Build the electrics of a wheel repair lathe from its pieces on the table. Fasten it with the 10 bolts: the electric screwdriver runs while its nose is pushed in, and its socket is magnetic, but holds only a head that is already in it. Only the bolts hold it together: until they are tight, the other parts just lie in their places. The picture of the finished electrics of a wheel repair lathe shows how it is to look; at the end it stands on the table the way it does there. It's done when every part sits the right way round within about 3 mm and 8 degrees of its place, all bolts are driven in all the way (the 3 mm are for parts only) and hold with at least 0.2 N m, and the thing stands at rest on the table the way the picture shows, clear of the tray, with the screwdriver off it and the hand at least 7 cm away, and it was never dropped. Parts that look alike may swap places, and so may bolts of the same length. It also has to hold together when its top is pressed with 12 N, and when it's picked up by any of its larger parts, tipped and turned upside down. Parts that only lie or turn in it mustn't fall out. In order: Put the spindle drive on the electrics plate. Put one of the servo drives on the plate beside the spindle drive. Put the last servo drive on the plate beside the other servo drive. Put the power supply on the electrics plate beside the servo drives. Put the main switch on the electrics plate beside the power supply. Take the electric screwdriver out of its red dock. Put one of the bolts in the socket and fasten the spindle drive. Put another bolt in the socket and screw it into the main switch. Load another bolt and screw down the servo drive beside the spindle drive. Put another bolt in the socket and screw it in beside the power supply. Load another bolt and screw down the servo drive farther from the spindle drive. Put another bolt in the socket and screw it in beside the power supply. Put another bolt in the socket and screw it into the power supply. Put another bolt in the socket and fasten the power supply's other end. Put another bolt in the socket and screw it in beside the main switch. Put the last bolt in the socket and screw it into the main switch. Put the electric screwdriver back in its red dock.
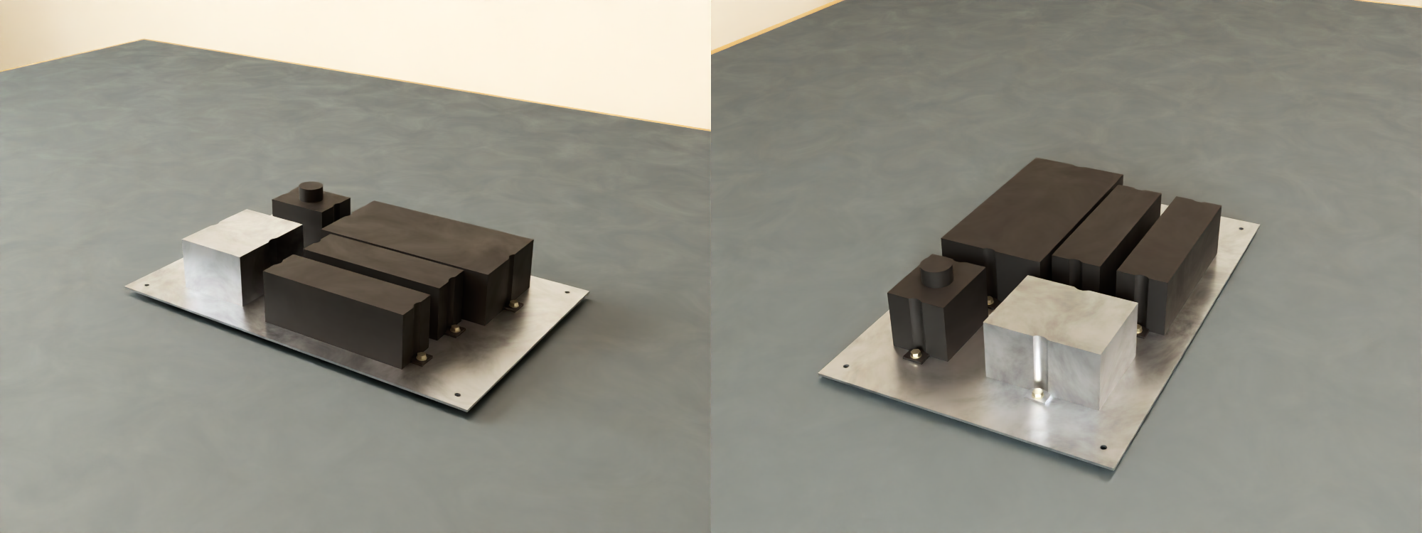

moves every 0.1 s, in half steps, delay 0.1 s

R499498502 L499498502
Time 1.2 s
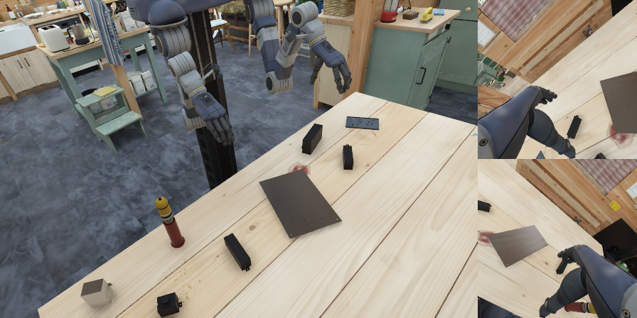C538 R470626448500600500566500425096t515488623i521606624m504606625r487607622l472604602e440641503 L563610479500600500433500574096t515512623i521394624m504394625r487393622l472396602e528625531

hold
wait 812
L499502504t500498501i500502501m500502500r500503500l500502501
L499518516500498500500t500495502i500503501
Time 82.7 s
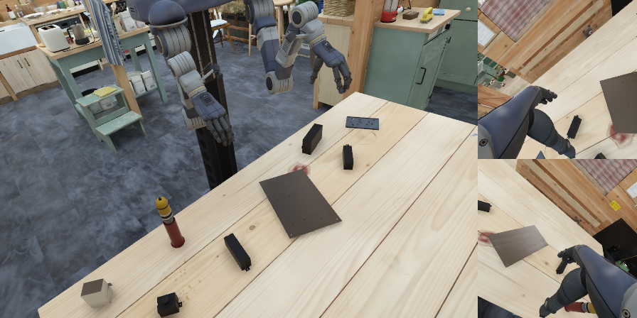C538 R470626448500600500566500425096t515488623i521606624m504606625r487607622l472604602e440641502 L563610479500600500433500574096t515512623i521394624m504394625r487393622l472396602e527625531

L499540531500494500500t500485503i500507502m500504500r500505500l500504502
L500560543500492500500t500471504i499516504m500510501r500506500l500504502
L501572553498490499500t501463502i499520504m500512501r500506500l500504502
L502576556498490499500t501468499i499517502m500511500r500504500l500503502
